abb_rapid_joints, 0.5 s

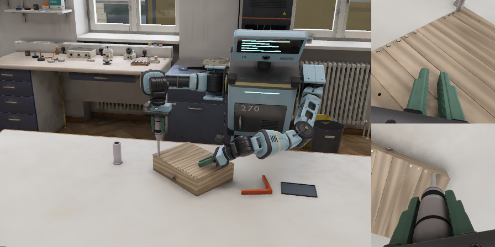R joints 133 73 -90 99 -85 100 32, 479 -453 980, 3 -1 -100, -9 -100 0, 32. L joints 93 -8 -68 56 -83 50 -53, 536 -247 858, -8 -86 -50, -100 9 0, 13. Torso joints 365. Base. Camera 2054 -69 1643, -92 -15 -37, -17 99 1
T_ROB_R: MoveAbsJ [132.6,73.1,-89.7,99.4,-85.5,100.2,31.6], vmax, fine, tool0;
T_ROB_R: g_MoveTo 32.2;
T_ROB_L: MoveAbsJ [92.8,-8.3,-67.9,55.8,-82.9,49.7,-53.2], vmax, fine, tool0;
T_ROB_L: g_MoveTo 13.1;
Set_torso [365.0];
Set_base [0.0,0.0,0.0];

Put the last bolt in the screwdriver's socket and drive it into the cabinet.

T_ROB_R: MoveAbsJ [132.2,73.2,-89.9,99.2,-85.4,99.6,31.3], vmax, fine, tool0;
T_ROB_R: g_MoveTo 0.0;
T_ROB_L: MoveAbsJ [92.8,-8.7,-68.2,54.8,-83.0,50.0,-53.5], vmax, fine, tool0;
T_ROB_L: g_MoveTo 13.2;
